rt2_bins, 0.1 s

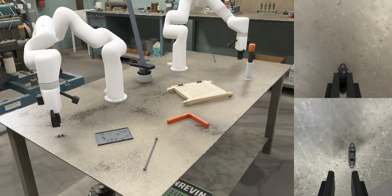R 140 -762 73, 0 0 -100, 77 -64 0, 22. L 364 715 55, 0 0 -100, -70 71 0, 9. Camera 1088 -1303 596, -58 71 -39, 78 62 -3

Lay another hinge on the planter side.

0 128 128 128 128 128 128 191 131 110 132 128 128 128 255
